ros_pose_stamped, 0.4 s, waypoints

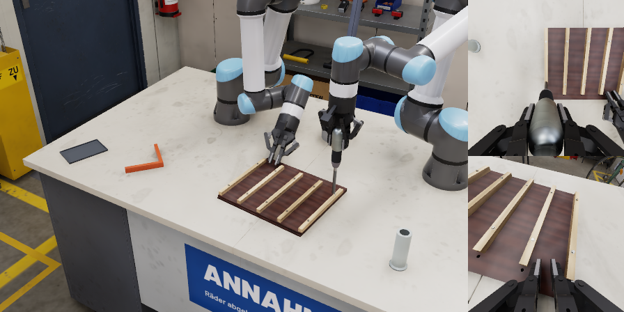R 292 -96 39, 69 1 -72, 16 -98 14, 14. L 381 156 231, 2 0 -100, -10 -99 0, 35. Camera 1658 631 1026, -71 -46 -54, -54 84 -2
right_pose: {position: {x: 0.2918, y: -0.0956, z: 0.0387}, orientation: {x: 0.922, y: 0.099, z: 0.372, w: 0.034}}
right_gripper: {position: 0.0140}
left_pose: {position: {x: 0.3815, y: 0.1556, z: 0.2310}, orientation: {x: -0.999, y: 0.051, z: -0.009, w: 0.001}}
left_gripper: {position: 0.0349}

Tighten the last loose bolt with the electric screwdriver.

right_pose: {position: {x: 0.2927, y: -0.0955, z: 0.0359}, orientation: {x: 0.925, y: 0.094, z: 0.366, w: 0.037}}
right_gripper: {position: 0.0144}
left_pose: {position: {x: 0.3794, y: 0.1560, z: 0.2315}, orientation: {x: -0.999, y: 0.051, z: -0.008, w: 0.001}}
left_gripper: {position: 0.0256}
